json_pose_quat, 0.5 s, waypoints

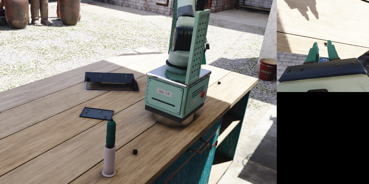R 108 -562 890, -28 -4 -96, 38 -92 -7, 29. Camera -594 1245 1478, 50 -77 -40, -82 -57 8
{"arm": {"position": [0.108, -0.562, 0.890], "rotation": [0.007, -0.969, -0.198, 0.146], "gripper": 0.029}}

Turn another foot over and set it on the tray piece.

{"arm": {"position": [0.011, -0.602, 0.809], "rotation": [-0.001, -0.985, -0.007, 0.175]}}
